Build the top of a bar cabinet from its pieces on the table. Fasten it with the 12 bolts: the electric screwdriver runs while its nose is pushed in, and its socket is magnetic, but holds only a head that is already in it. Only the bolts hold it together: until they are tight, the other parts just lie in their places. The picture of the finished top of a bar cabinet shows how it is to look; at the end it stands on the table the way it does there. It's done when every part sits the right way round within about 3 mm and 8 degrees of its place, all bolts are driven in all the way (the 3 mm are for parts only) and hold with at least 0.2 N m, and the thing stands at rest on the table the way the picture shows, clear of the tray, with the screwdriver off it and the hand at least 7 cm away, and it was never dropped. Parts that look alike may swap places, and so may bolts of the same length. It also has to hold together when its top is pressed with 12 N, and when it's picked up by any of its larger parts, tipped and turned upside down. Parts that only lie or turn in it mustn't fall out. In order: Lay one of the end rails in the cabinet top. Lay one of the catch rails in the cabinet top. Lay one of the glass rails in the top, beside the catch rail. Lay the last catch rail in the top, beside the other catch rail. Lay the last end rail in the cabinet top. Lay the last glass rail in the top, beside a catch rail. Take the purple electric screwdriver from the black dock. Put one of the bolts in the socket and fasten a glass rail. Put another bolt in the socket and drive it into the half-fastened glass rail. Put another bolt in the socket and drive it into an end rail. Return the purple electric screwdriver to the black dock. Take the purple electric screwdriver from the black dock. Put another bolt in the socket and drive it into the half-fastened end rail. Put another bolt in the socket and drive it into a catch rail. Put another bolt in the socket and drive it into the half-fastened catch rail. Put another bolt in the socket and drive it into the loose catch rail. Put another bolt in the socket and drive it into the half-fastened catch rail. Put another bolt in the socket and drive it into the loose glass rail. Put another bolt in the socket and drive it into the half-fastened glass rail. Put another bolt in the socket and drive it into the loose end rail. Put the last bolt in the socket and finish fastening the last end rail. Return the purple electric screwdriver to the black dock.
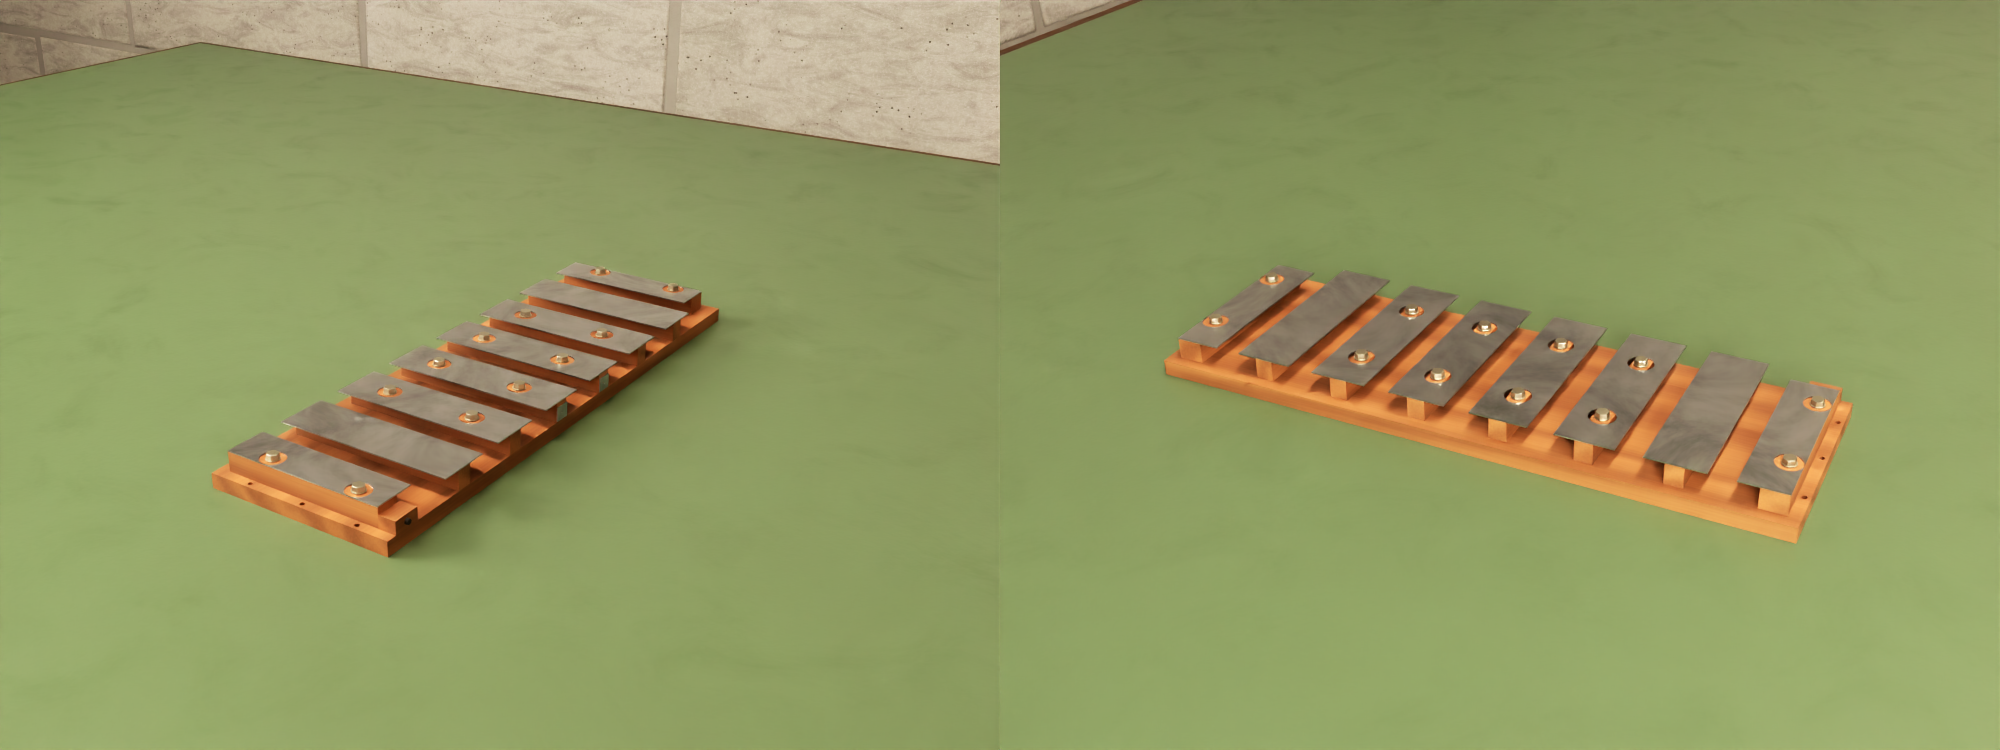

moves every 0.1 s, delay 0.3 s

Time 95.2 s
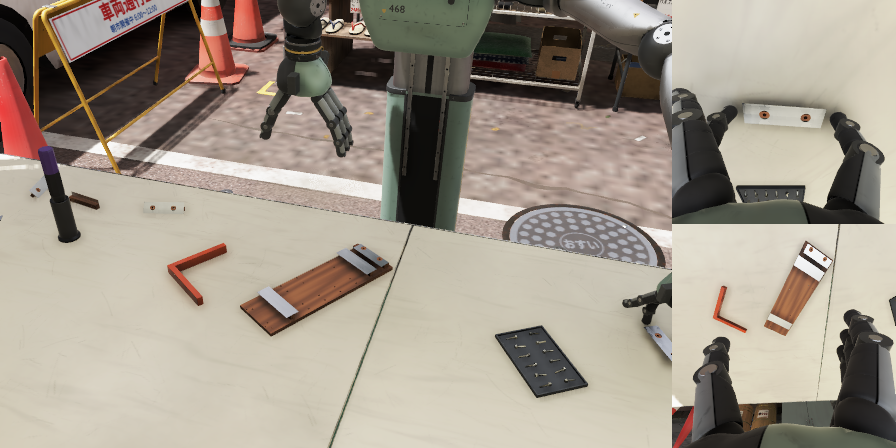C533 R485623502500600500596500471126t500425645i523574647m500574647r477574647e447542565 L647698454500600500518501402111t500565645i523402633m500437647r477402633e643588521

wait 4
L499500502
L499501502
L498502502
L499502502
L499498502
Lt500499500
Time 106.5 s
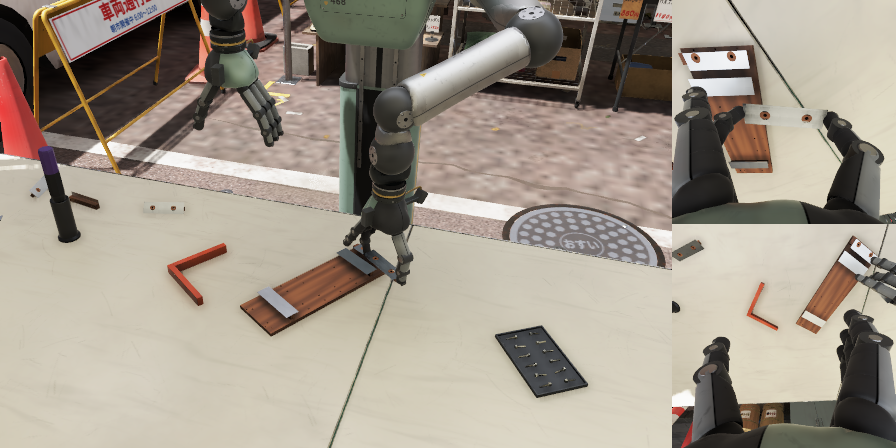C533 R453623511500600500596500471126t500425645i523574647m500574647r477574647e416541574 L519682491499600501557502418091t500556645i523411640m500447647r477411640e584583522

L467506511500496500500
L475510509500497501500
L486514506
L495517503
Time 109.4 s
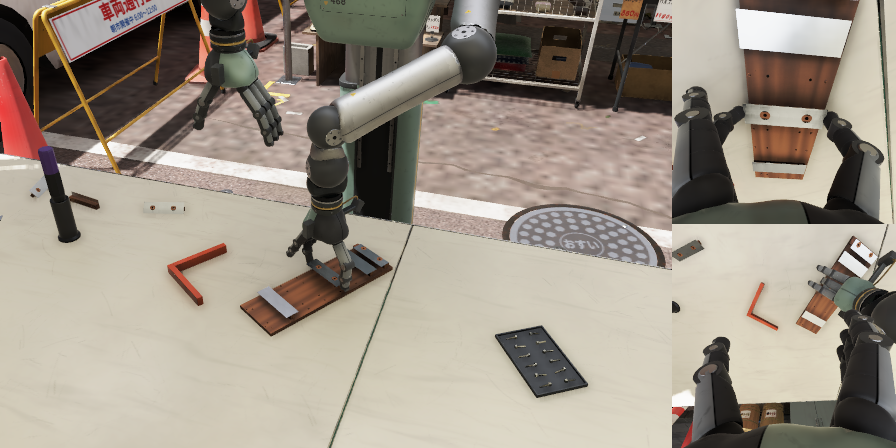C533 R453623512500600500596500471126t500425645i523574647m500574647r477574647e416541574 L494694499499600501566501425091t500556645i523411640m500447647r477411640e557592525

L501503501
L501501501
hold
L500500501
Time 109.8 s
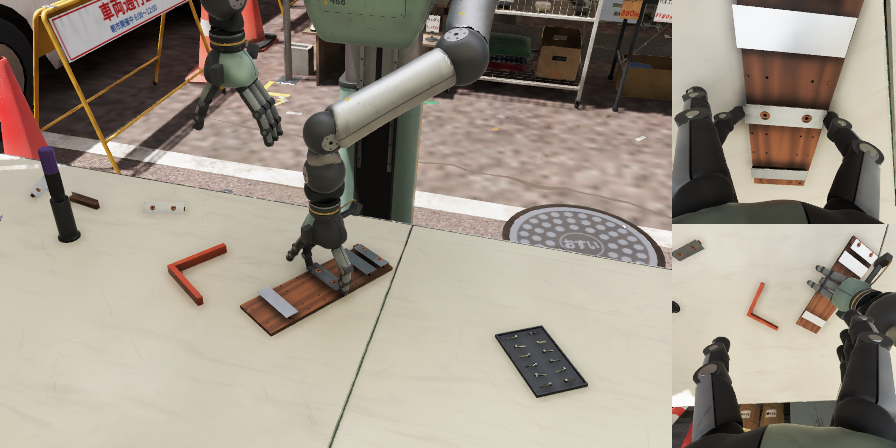C533 R453623512500600500596500471126t500425645i523574647m500574647r477574647e416541574 L494696498501600502566501425091t500556645i523411640m500447647r477411640e554593525

hold
hold
hold
Lt500488501
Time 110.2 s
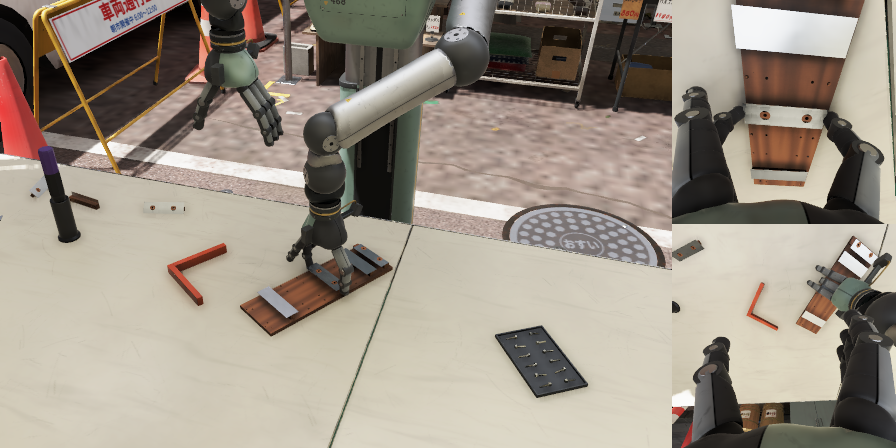C533 R453623512500600500596500471126t500425645i523574647m500574647r477574647e416541574 L494696499501600502566501424091t500556645i523411640m500447647r477411640e554593525

hold
hold
hold
hold
hold
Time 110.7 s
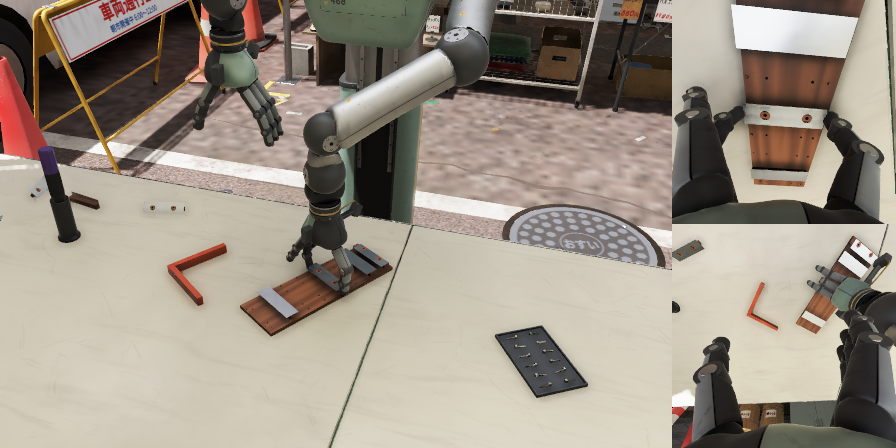C533 R453623512500600500596500471126t500425645i523574647m500574647r477574647e416541574 L494696499501600502566501424091t500556645i523411640m500447647r477411640e554593525

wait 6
L500500501500500500500t500493500m500510500
Lt500499500m500502500
Lt500501500m500499500
hold
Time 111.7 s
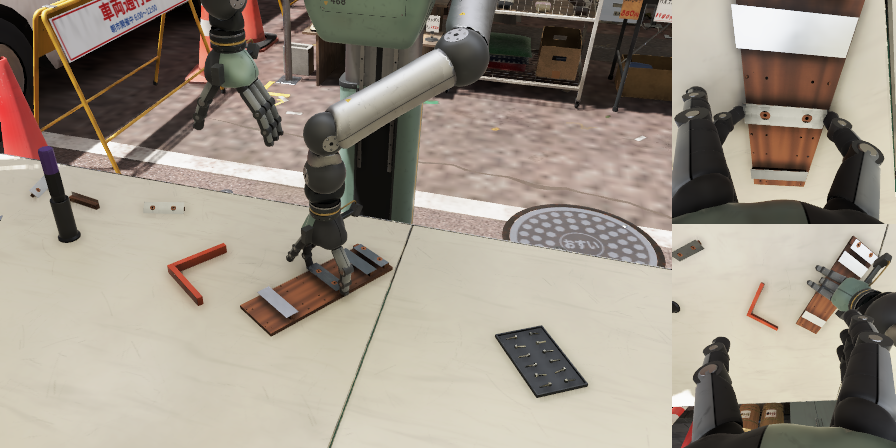C533 R453623512500600500596500471126t500425645i523574647m500574647r477574647e416541574 L494696498501600502566501424091t500556645i523411640m500447647r477411640e554593525

Lt500501500m500499500
L501499501m500499500
Lt500504500m500496500
Lt500508500i500494495m500492500r500494495
Lt500508500i500493495m500492500r500493495
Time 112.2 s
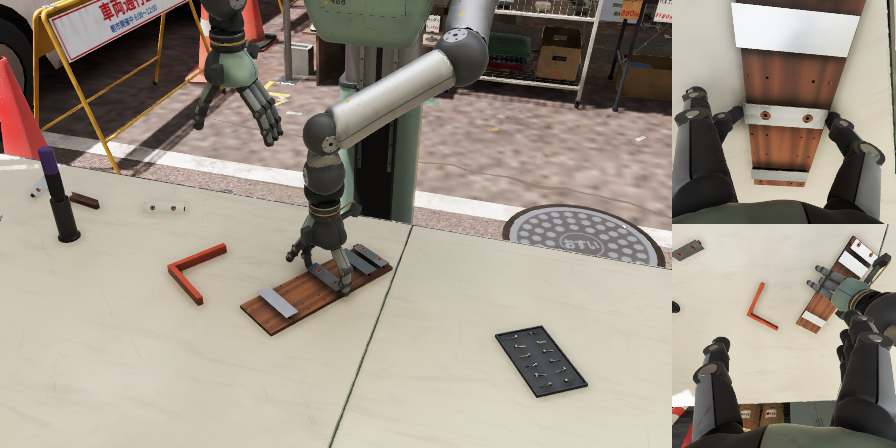C533 R453623512500600500596500471126t500425645i523574647m500574647r477574647e416541574 L494697499501600502566501424096t500558645i523411640m500445647r477411640e554593525

Lt500504500i500492494r500492494
Li500491493r500491493
Li500495496r500495496
L501498501
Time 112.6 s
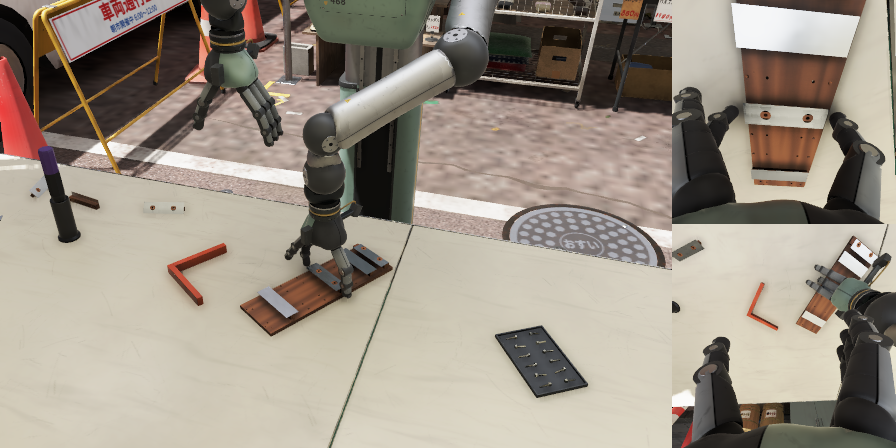C533 R453623512500600500596500471126t500425645i523574647m500574647r477574647e416541574 L494696499501600502566501424111t500566645i523404635m500437647r477404635e554593525

L500495501i500497497r500497497
L500491502
L501487502i500497498r500497498
L501484502i500496496r500496496
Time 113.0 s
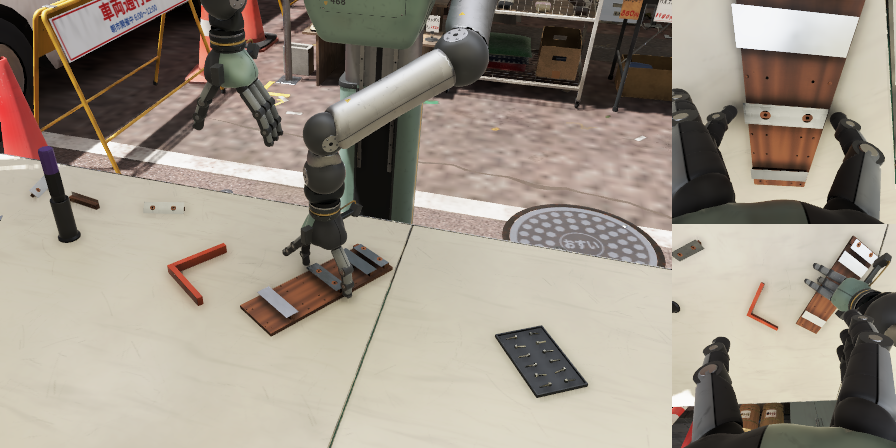C533 R453623512500600500596500471126t500425645i523574647m500574647r477574647e416541574 L494696498501600502566501424111t500566645i523400631m500437647r477400631e554593525

L501482502i500497497r500497497
L501483502r500499499
L501488501
L500493501
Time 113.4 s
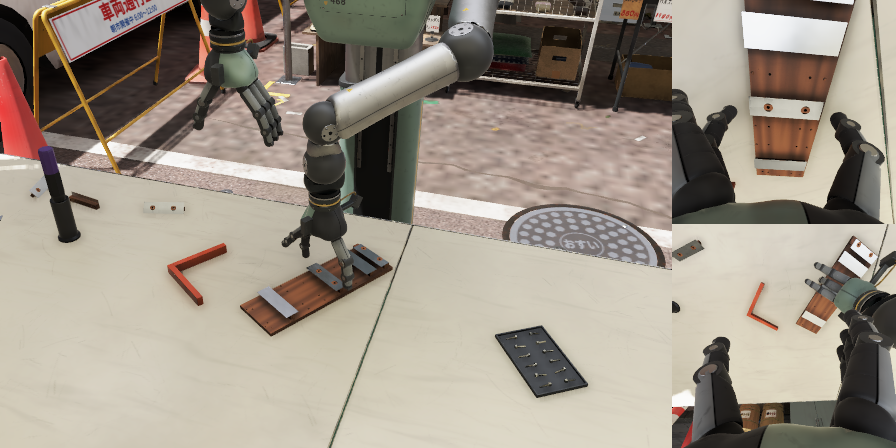C533 R453623512500600500596500471126t500425645i523574647m500574647r477574647e416541574 L494689499501600502566501424111t500566645i523398629m500437647r477398629e556590524

L501496501
L501498501
hold
hold
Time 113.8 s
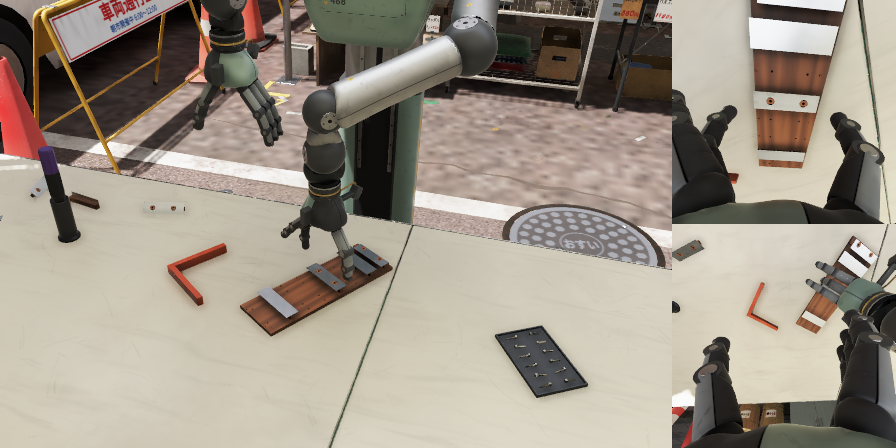C533 R453623512500600500596500471126t500425645i523574647m500574647r477574647e416541574 L494686499501600502566501424111t500566645i523397629m500437647r477398629e557588524

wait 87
Ri500502499r500502499
Ri500510496r500510496
Ri500517491r500517491
Ri500515492r500515492
Ri500516490r500516490
Ri500515489r500515489
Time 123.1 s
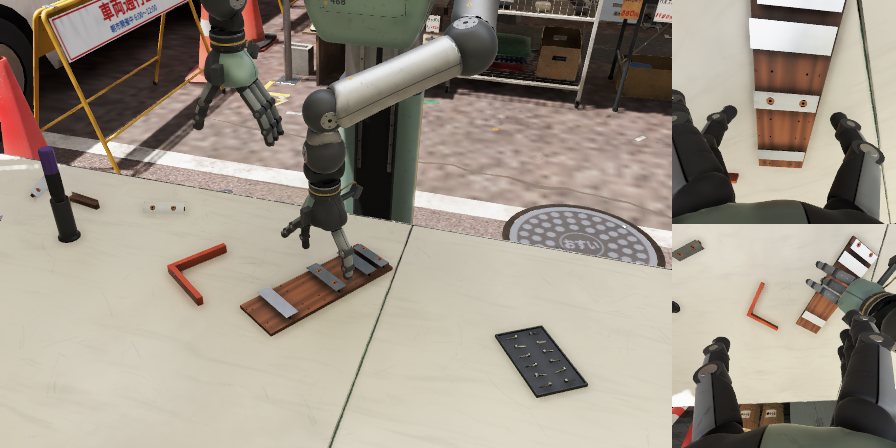C533 R453623512500600500596500471126t500425645i523580644m500574647r477580644e416541574 L494686499501600502566501424111t500566645i523397629m500437647r477398629e557588524

hold
hold
hold
hold
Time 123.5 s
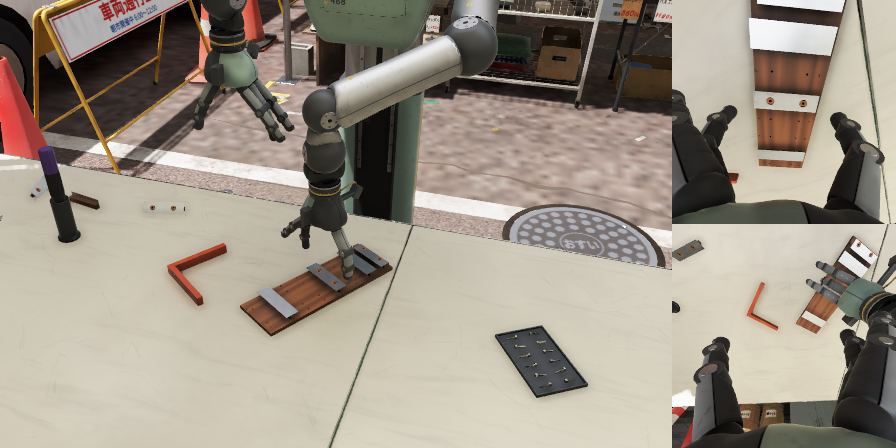C533 R453623512500600500596500471126t500424645i523600632m500574647r477600632e416541574 L494686499501600502566501424111t500566645i523397629m500437647r477398629e557588524

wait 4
R500500501500499500500
R500500502500498500500
R499502503501496500500
R499503503501493500500
R498504504501491500500
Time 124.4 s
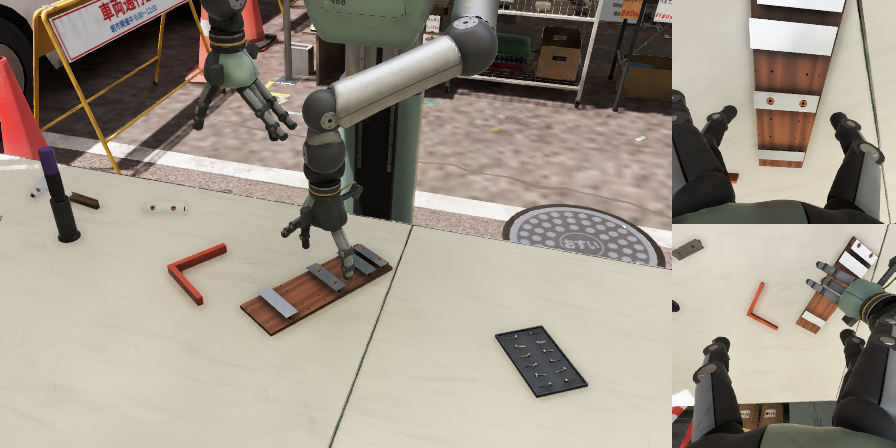C533 R453623512500600500596500473126t500424645i523601631m500574647r477601631e415541574 L494686499501600502566501424111t500566645i523397629m500437647r477398629e557588524

R497505505502489500500
R496507506502487500500
R496508506502484500500
R495509507503482500500
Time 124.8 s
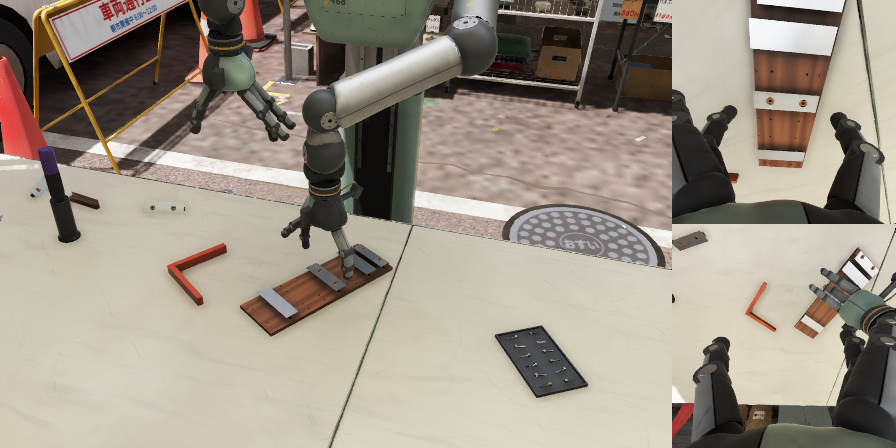C533 R452625513500600502599500483126t500424645i523601631m500574647r477601631e415541574 L494686499501600502566501424111t500566645i523397629m500437647r477398629e557588524

R494510508503481499500
R493511509503479499500
R493512510504477499500
R493513511504476498500
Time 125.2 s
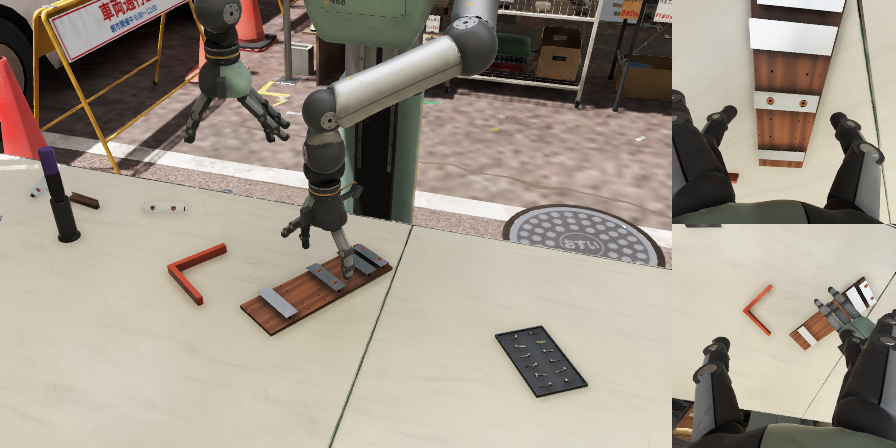C533 R449630515499600507599500513126t500424645i523601631m500574647r477601631e414543574 L494686499501600502566501424111t500566645i523397629m500437647r477398629e557588524

R492513511504474497500
R491514512505472497500
R491514512505472496500
R491514513505471496500
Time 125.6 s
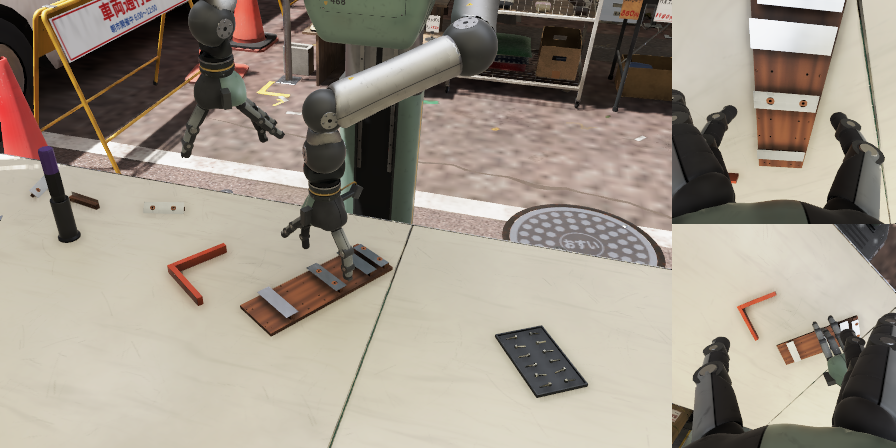C533 R445635520499599512588495548126t500424645i523601631m500574647r477601631e413544574 L494686499501600502566501424111t500566645i523397629m500437647r477398629e557588524

R491514514505470495500
R491515515505470494500
R490515516506469493500e498509498
R490514516506468492500
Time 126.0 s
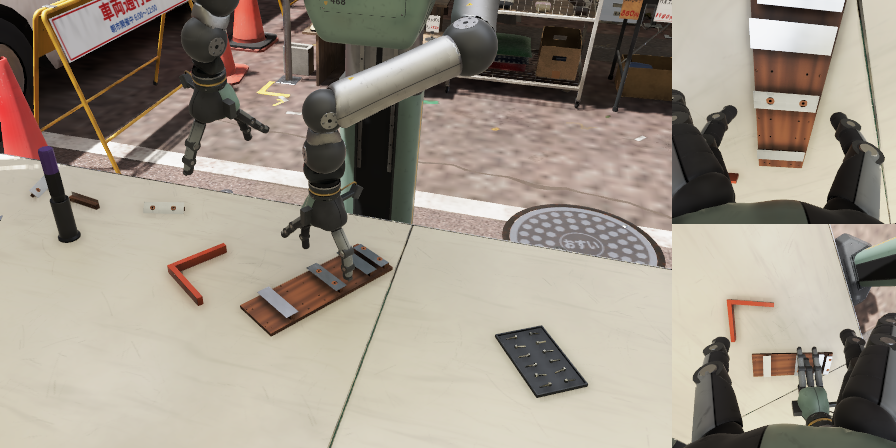C533 R441642525498598519558485580126t500424645i523601631m500574647r477601631e412546574 L494686499501600502566501424111t500566645i523397629m500437647r477398629e557588524

R491514516505469492500
R491514517505469491500
R491513517506469491500
R490513517506469490500e499509498
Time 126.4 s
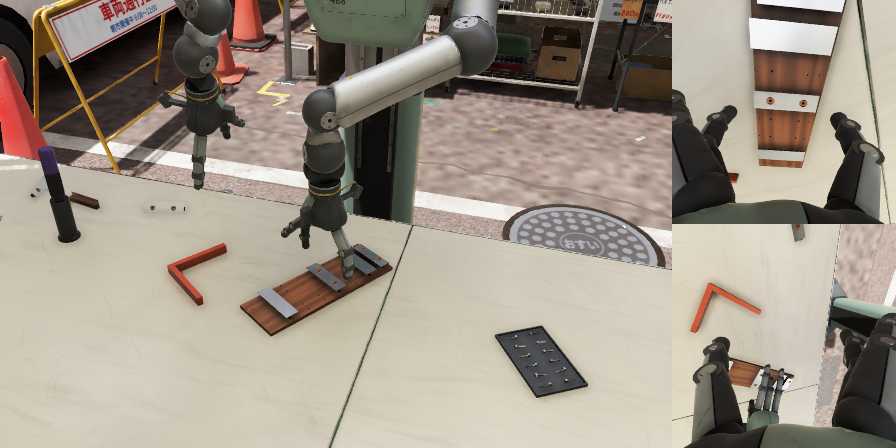C533 R436649532498596527512473596126t500424645i523601631m500574647r477601631e410548574 L494686499501600502566501424111t500566645i523397629m500437647r477398629e557588524

R491513517505471489500
R491512517505472489500
R492511517505472489500
R492510517505473489500
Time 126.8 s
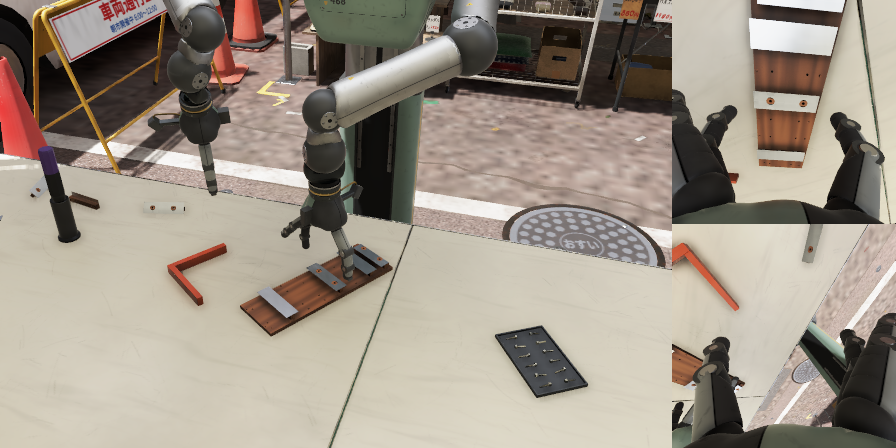C533 R432655539499594535464467587126t500424645i523601631m500574647r477601631e409551575 L494686499501600502566501424111t500566645i523397629m500437647r477398629e557588524

R492510517505475489500
R493509516505477488500e498508499
R494508515504478488500
R494507514503479489500
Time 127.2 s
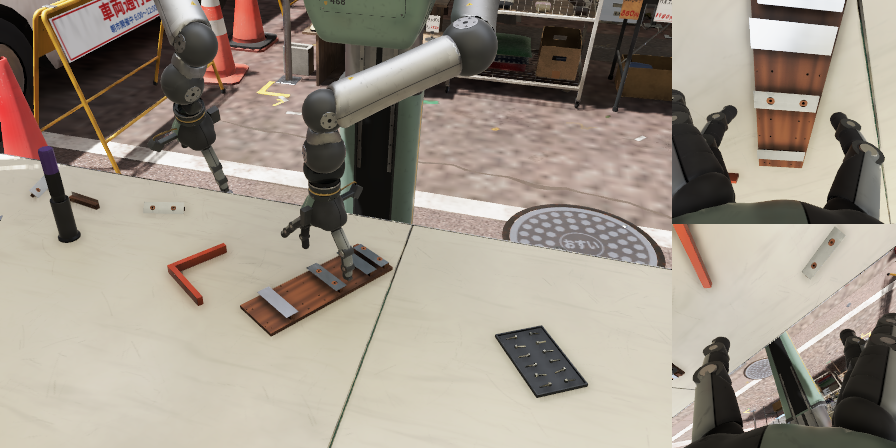C533 R428660546499591542427470562126t500424645i523601631m500574647r477601631e408552575 L494686499501600502566501424111t500566645i523397629m500437647r477398629e557588524

R494506514503481490500
R495505513503483491500
R496505512503485491500e501507498
R497505510503486492500
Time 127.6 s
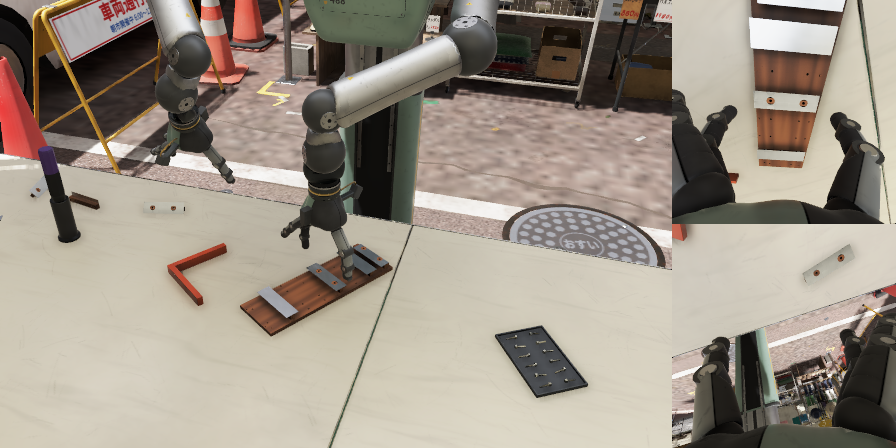C533 R424664552500588547408482534126t500424645i523601631m500574647r477601631e407554575 L494686499501600502566501424111t500566645i523397629m500437647r477398629e557588524

R496504509502488493500
R497502508502490494500
R498501507501492495500
R499501505501494496500
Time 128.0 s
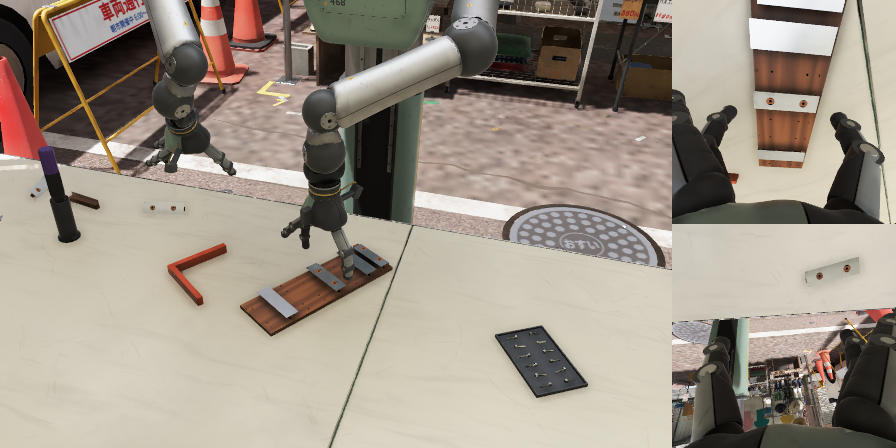C533 R422666557500586551401493512126t500424645i523601631m500574647r477601631e406555576 L494686499501600502566501424111t500566645i523397629m500437647r477398629e557588524

R500501504501496498500
hold
hold
hold
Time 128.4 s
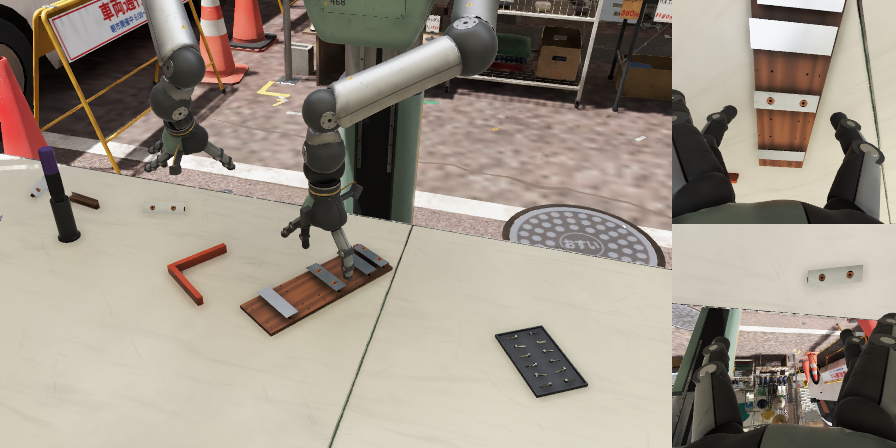C533 R421667558501585553400499503126t500424645i523601631m500574647r477601631e406555576 L494686499501600502566501424111t500566645i523397629m500437647r477398629e557588524

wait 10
R501500501t500502500m500498500
R501503501t500505500m500495500
R501508501t500508500m500492500
R500515501t500504500m500496500
R500521501t500503500m500496500
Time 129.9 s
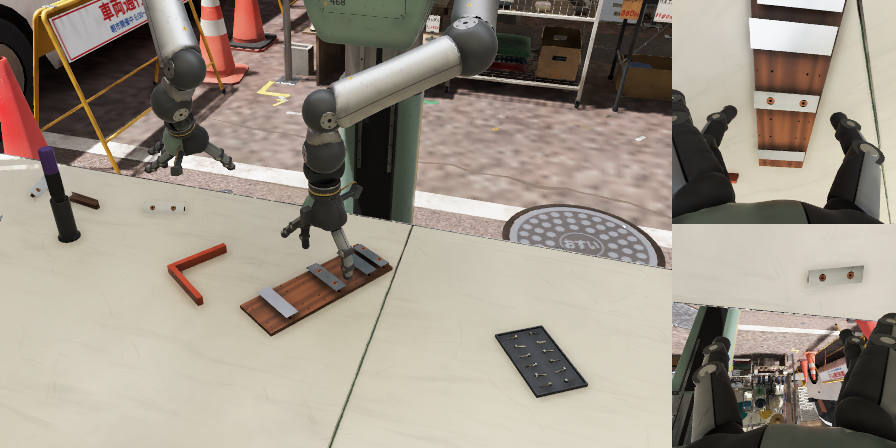C533 R421668559500585553400499502126t500427645i523601631m500571647r477601631e406556575 L494686499501600502566501424111t500566645i523397629m500437647r477398629e557588524

R501523501t500502500m500497500
R502521501t500503500
R501515501499500499500t500501500m500501500
R501510502t500506502i500500499m500488502r500500499
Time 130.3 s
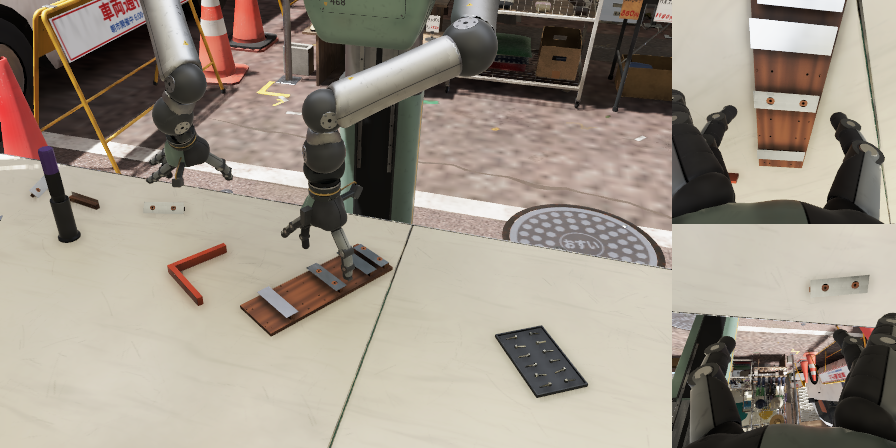C533 R421677559500585553400499502115t500432645i523601631m500564647r477601631e407562573 L494686499501600502566501424111t500566645i523397629m500437647r477398629e557588524

Rt500515503i500497502m500474502r500497502
Rt500523503i500495504m500463500r500495504
R501499501t500497498i500504496m500510498r500504496
Ri500509492r500509492
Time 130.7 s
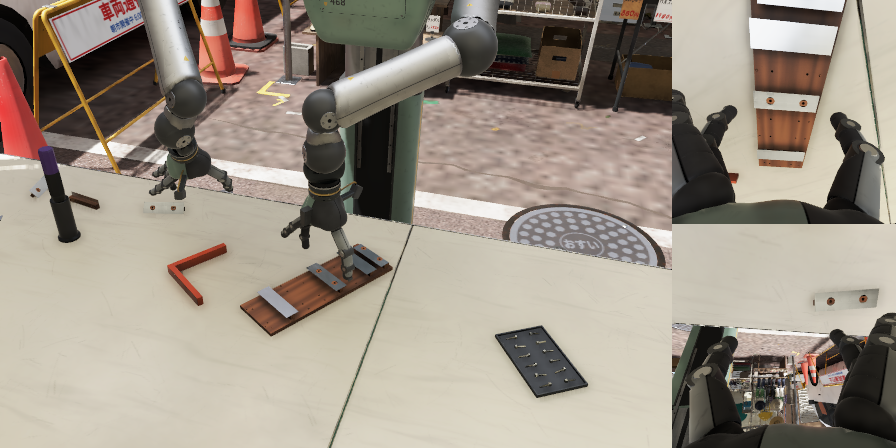C533 R421682559501585553400500502097t500438647i523598633m500553649r477598633e408566573 L494686499501600502566501424111t500566645i523397629m500437647r477398629e557588524

hold
hold
Ri500504496m500504499r500504496
Ri500504497r500504497
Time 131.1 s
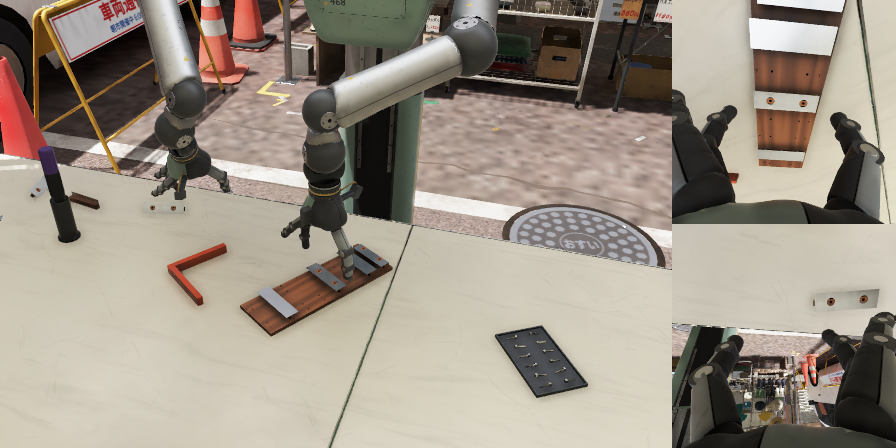C533 R421682559501585552400500502105t500437646i523599632m500559648r477599632e407566573 L494686499501600502566501424111t500566645i523397629m500437647r477398629e557588524

hold
Ri500502498r500502498
hold
hold
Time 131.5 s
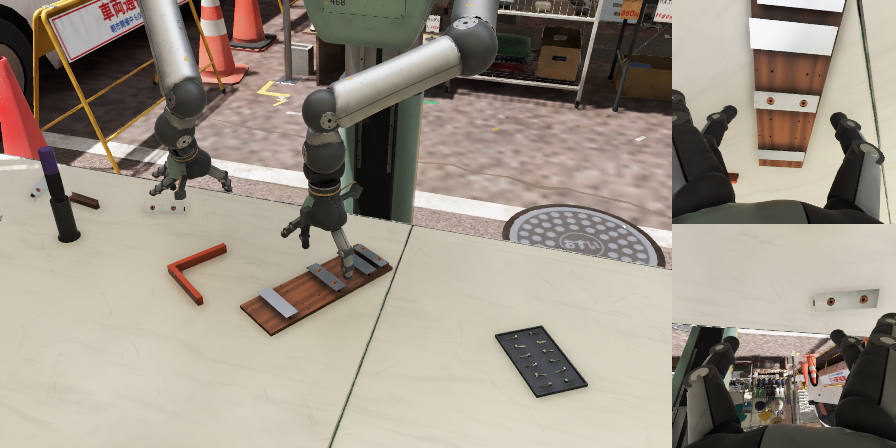C533 R421682559501585552400500502109t500436645i523602630m500563647r477602630e407566573 L494686499501600502566501424111t500566645i523397629m500437647r477398629e557588524

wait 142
R499500502
R495502503
R489505504
R483508505
R479510506500499501500
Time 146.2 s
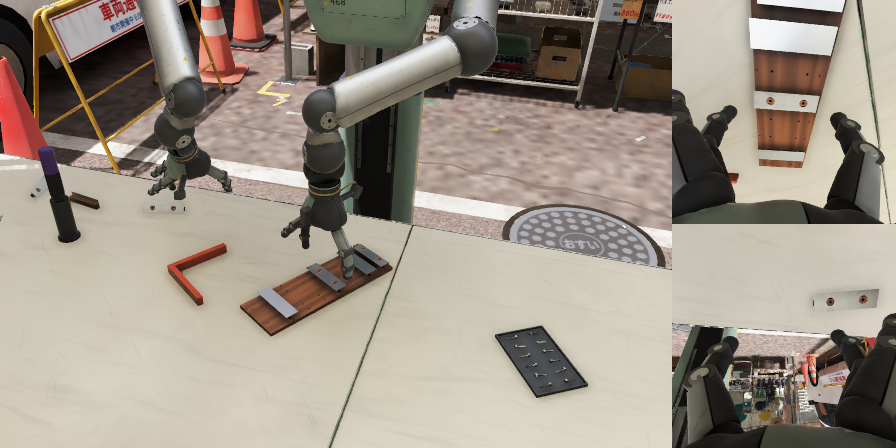C533 R420682559501585552400500502110t500435645i523603629m500563647r477603629e407566573 L494686499501600502566501424111t500566645i523397629m500437647r477398629e557588524

R476511506e494516504
R475512506
R473512507
R476511507
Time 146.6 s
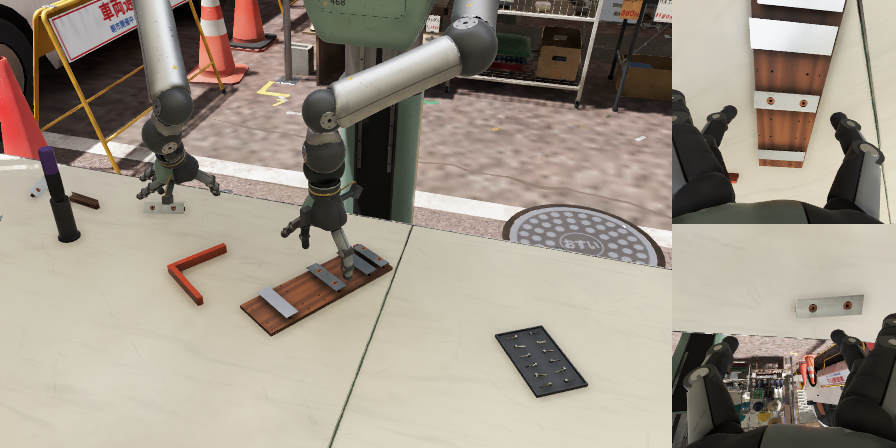C533 R411687561500585553400499501110t500435645i523603629m500563647r477603629e405570575 L494686499501600502566501424111t500566645i523397629m500437647r477398629e557588524

R479512507
R484512505
R489511502e502516499
R495508501
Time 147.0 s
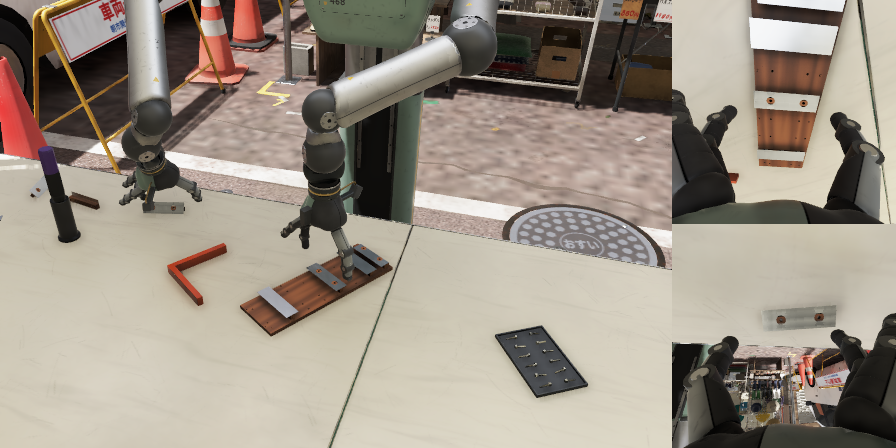C533 R401692563500585553400499501110t500435645i523603629m500563647r477603629e403574576 L494686499501600502566501424111t500566645i523397629m500437647r477398629e557588524

R500506501e502512500
R502502501
hold
R501499501
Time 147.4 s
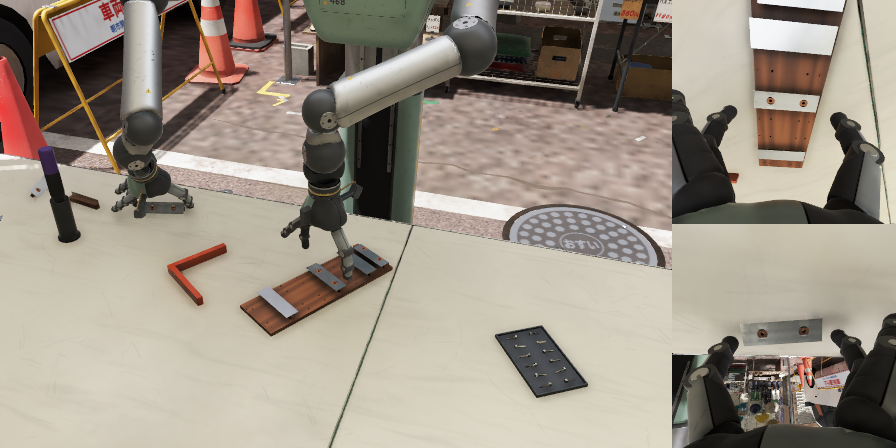C533 R396697564500585553400499501110t500435645i523603629m500563647r477603629e402580577 L494686499501600502566501424111t500566645i523397629m500437647r477398629e557588524

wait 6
R501500501
R501501502
R502503502
R502503501
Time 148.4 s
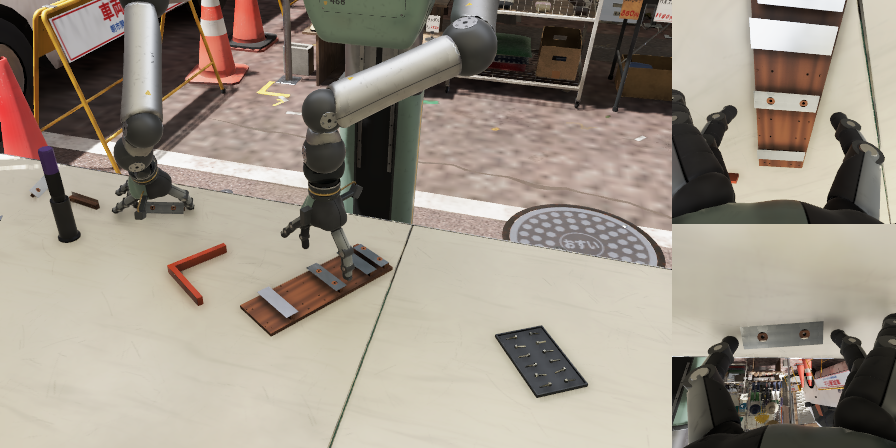C533 R396697564500585553400499501110t500435645i523603629m500563647r477603629e402580577 L494686499501600502566501424111t500566645i523397629m500437647r477398629e557588524

R502501501
R501499501
hold
hold
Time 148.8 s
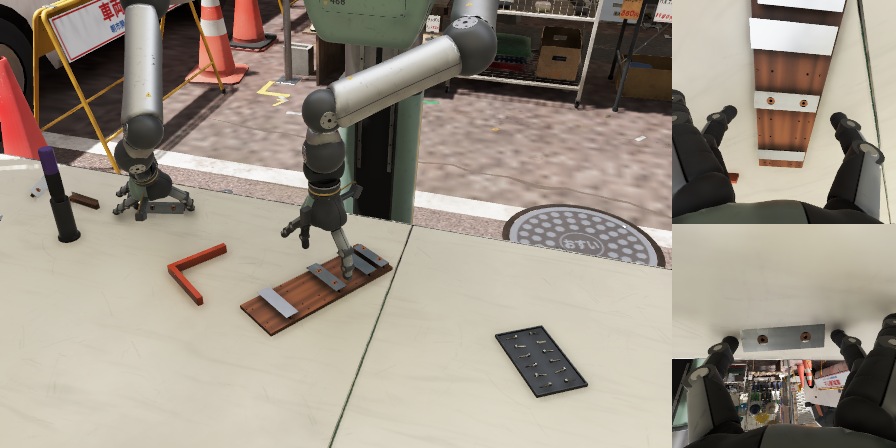C533 R397698564500585553400500501110t500436645i523603629m500563647r477603629e402581577 L494686499501600502566501424111t500566645i523397629m500437647r477398629e557588524

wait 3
Rt500504500m500497500
Rt500503501m500497501
R501500500t500507501i500496503m500491501r500496503
Rt500511502i500494505m500485502r500494505
Rt500513502i500494505m500483502r500494505
Rt500513501i500494505m500484501r500494505
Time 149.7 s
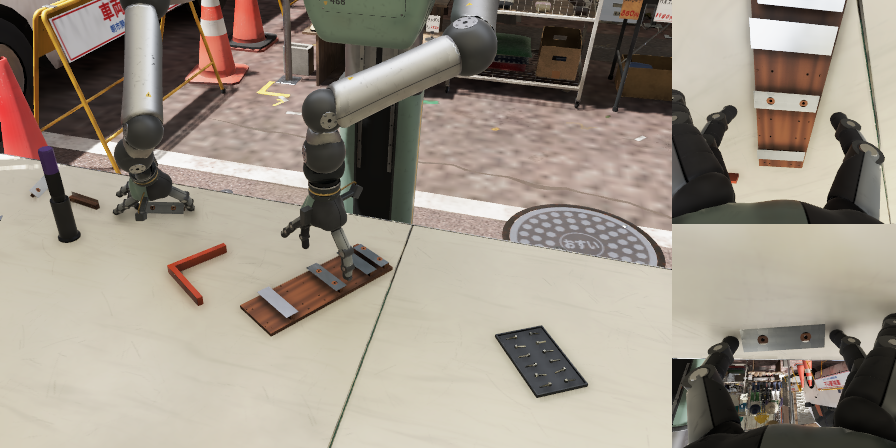C533 R397698564500585553400500501107t500436645i523602629m500560647r477602629e402581577 L494686499501600502566501424111t500566645i523397629m500437647r477398629e557588524

Rt500511500i500494505m500487500r500494505
Rt500511500i500493505r500493505
Rt500511500i500493504m500486499r500493504
Rt500512500i500493504m500485499r500494504
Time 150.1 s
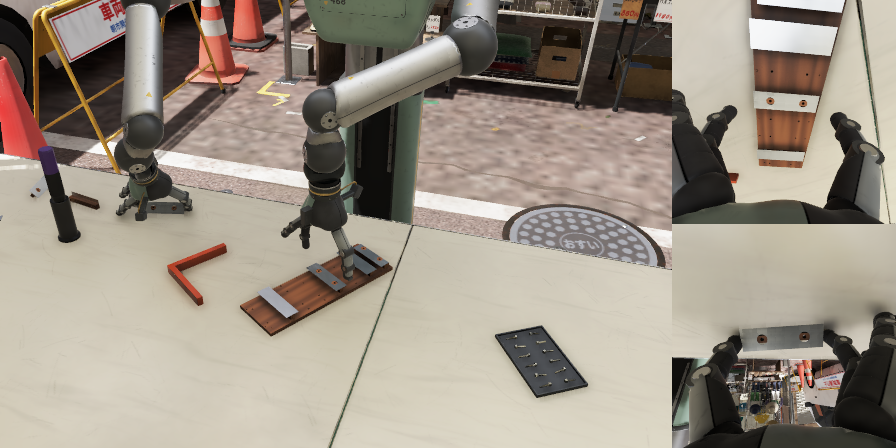C533 R397698564500585553400499501093t500442646i523596634m500552648r477596634e403581577 L494686499501600502566501424111t500566645i523397629m500437647r477398629e557588524

R501499502t500513500i500493504m500484499r500493504
R501496502t500514500m500483499r500493504
R502491501i500493504r500496502
R502487501i500493504r500497502
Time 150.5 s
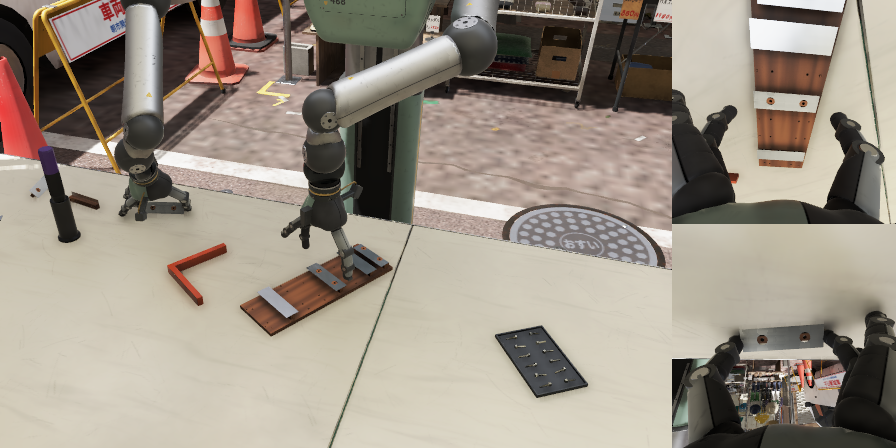C533 R397698564500585553400499501091t500443645i523591638m500551647r477588640e402581577 L494686499501600502566501424111t500566645i523397629m500437647r477398629e557588524

R502486501i500493504r500497501
R501485501i500494503r500498501
R501488500t500511501m500482500
Rr500498501
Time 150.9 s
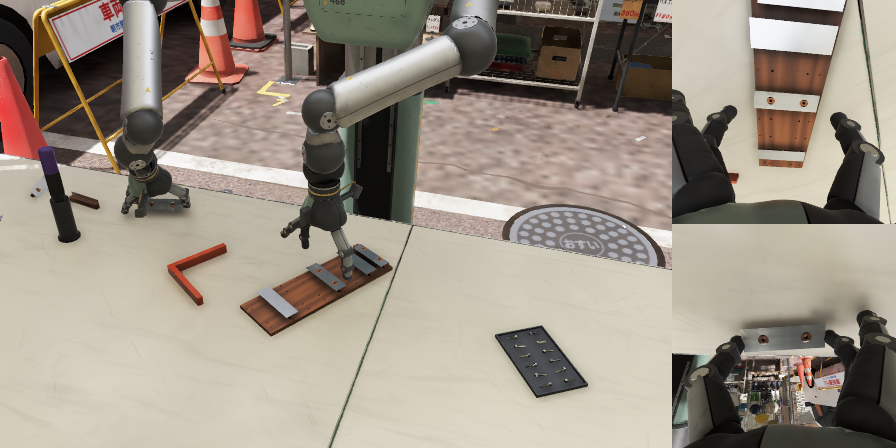C533 R397695564500585552400499501090t500445645i523584642m500553647r477582643e401579578 L494686499501600502566501424111t500566645i523397629m500437647r477398629e557588524

Rm500481500r500498500
R501499501i500499500
Rt500511500r500499500
hold
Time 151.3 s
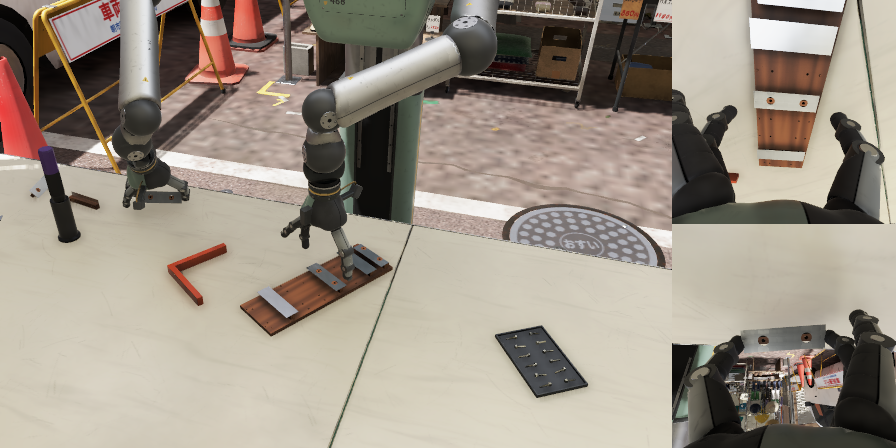C533 R397691564500585553400499501090t500445645i523578645m500553647r477578645e400576579 L494686499501600502566501424111t500566645i523397629m500437647r477398629e557588524

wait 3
B500505500
B500517500
B500532500
B500545500
